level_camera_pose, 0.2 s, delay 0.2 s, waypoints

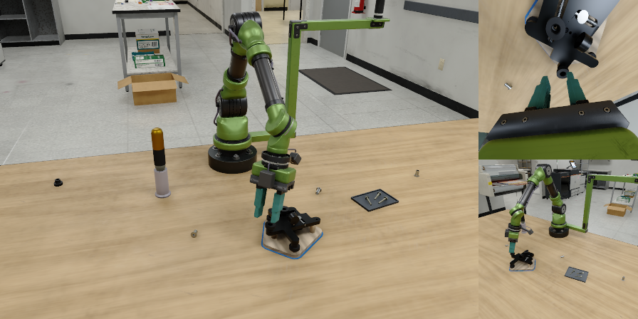R 67 557 819, -13 97 -22, 87 0 -50, 34. Camera 1404, 0 45 89, 100 0 0
R517639455487597478587500450034

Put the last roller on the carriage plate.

R507637459491598483591501458038
